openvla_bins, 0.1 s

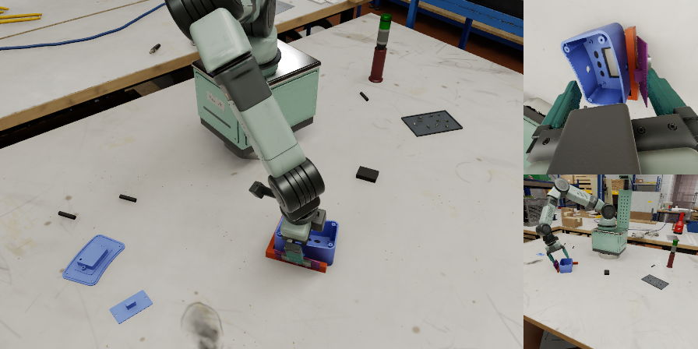R 85 123 999, 13 48 87, -31 85 -42, 94. Camera 816, 0 -76 -65

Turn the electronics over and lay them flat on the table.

128 128 129 128 128 128 255
